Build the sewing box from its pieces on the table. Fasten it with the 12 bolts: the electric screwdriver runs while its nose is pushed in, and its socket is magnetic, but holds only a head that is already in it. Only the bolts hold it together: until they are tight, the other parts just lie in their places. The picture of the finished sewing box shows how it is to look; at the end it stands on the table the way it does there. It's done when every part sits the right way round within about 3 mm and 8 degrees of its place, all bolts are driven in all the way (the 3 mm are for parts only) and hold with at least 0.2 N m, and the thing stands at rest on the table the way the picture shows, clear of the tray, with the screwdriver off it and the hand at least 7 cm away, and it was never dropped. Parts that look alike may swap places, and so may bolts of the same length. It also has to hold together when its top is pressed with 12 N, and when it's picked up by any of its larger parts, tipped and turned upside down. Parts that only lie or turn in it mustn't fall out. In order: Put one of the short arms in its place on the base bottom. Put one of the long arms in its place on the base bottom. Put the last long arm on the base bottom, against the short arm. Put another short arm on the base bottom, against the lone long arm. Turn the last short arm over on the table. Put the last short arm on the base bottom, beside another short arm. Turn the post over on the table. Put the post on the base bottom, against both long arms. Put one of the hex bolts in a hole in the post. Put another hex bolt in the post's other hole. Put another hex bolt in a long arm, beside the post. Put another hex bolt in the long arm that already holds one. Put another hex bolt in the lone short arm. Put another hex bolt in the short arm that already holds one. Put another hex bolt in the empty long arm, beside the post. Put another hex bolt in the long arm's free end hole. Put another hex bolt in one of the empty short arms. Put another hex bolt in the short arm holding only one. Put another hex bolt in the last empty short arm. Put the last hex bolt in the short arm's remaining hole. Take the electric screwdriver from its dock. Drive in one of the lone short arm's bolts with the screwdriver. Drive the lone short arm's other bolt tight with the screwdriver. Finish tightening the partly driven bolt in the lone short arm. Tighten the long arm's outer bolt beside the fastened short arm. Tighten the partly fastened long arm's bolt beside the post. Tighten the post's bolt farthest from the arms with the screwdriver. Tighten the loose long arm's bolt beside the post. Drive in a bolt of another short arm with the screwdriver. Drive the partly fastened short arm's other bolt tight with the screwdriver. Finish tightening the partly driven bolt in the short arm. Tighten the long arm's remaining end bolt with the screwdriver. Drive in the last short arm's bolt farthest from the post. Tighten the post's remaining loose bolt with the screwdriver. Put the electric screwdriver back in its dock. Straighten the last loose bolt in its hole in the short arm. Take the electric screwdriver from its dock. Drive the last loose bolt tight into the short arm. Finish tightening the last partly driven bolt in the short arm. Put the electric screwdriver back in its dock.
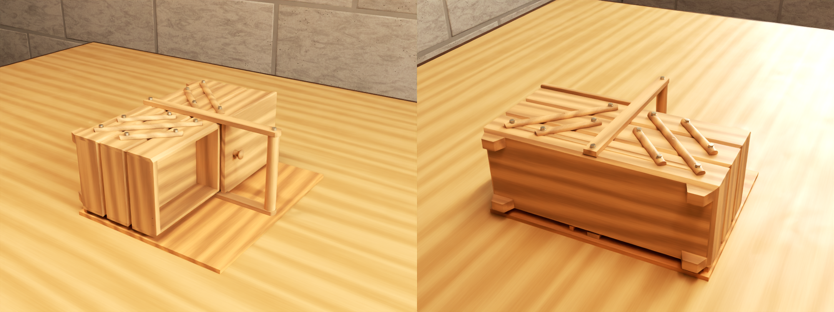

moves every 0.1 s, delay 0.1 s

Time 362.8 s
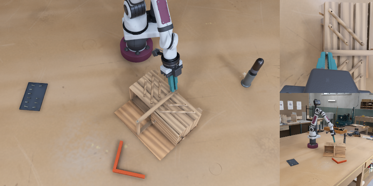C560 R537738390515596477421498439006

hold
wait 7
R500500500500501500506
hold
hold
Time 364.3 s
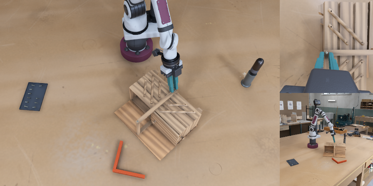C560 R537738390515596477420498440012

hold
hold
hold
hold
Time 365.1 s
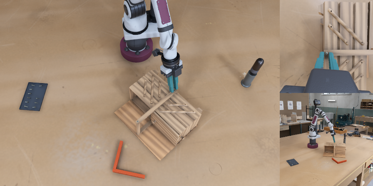C560 R537738390515596477420498440012

hold
hold
hold
hold
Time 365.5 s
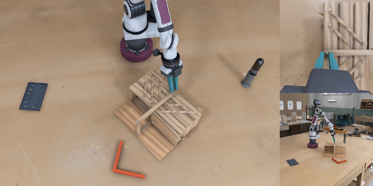C560 R537738390515596477420498440012

hold
hold
hold
hold
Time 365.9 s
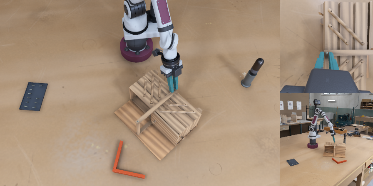C560 R537738390515596477420498440012

hold
hold
hold
hold
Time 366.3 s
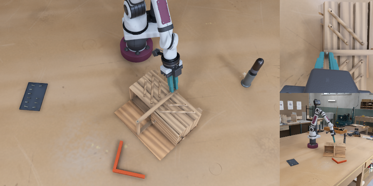C560 R537738390515596477420498440012

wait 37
R500496500
R500491500
R493487497501499501500
R482486493503498503500
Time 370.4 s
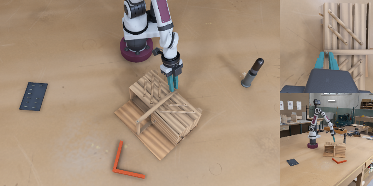C560 R536736390515596477420498440012

R469489487504497506500
R457496481505496510500
R450500479506495512500
R447501480506495512500
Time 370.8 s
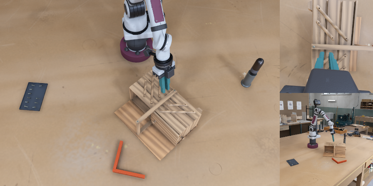C560 R522732383507599484424495435012

R445501483506495512500
R444501486507494512500
R444501491507494513500
R443501494506495513500
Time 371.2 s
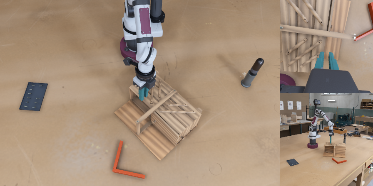C560 R498732376492600495432491428012

R443500497506495513500
R443499501506494513500
R443499503506494512500
R443499503506495512500
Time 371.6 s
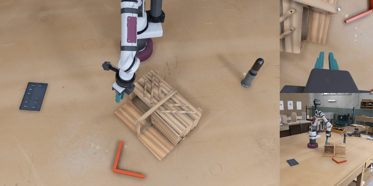C560 R477732376478598501439487422012

R443499504506495513500
R443499504506494513500
R442498505506494512500
R442498506506495512500
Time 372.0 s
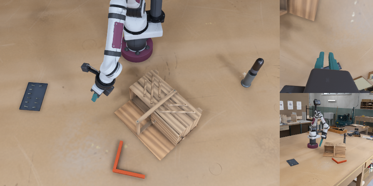C560 R450731377461592508449486415012

R443499508506495512500
R443501509507494513500
R444503511507494513500
R446507514507494513500
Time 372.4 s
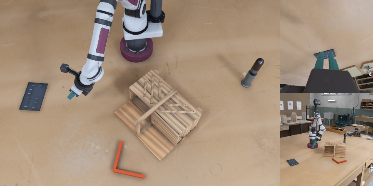C560 R425731381446583513458487410012

R449512518506494512500
R452516520506494512500
R455520522507494512500
R459525524507493512500
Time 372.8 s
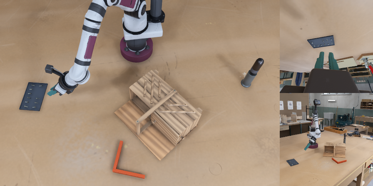C560 R405736388433573515466489407012

R461527525506493512500
R463528525506494512500
R463528525506494511500
R463528526506494511500
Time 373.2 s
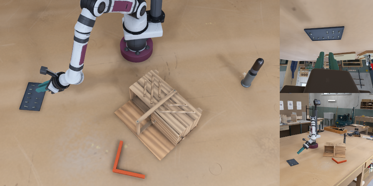C560 R385748400419557515477494403012

R466528524506494510500
R470529521505495509500
R479528515503497507500
R490525508502498504500
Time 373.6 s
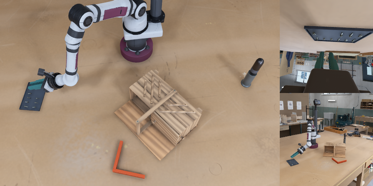C560 R372759409412545514484499401012

R498518503
R500508501500499500500
hold
hold
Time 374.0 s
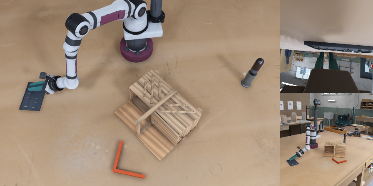C560 R370766411410542513486500401012

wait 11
R500501500
R499504499500501500500
R499507499500502500500
R499507500
